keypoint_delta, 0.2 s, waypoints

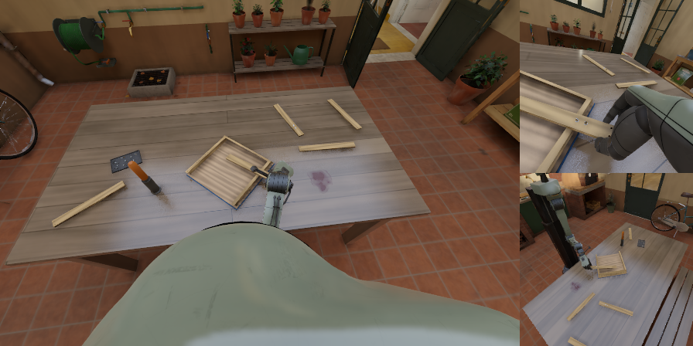R 59 766 478, -26 94 20, 60 -1 80, 16, tips 20 30 148, 21 80 150, 8 52 86, -13 48 77. Base. Head -12 57. Camera 836, 0 84 55, 100 0 0

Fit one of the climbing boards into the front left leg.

R500500500509500512491500488t500512498i501489498m500500496r500500497
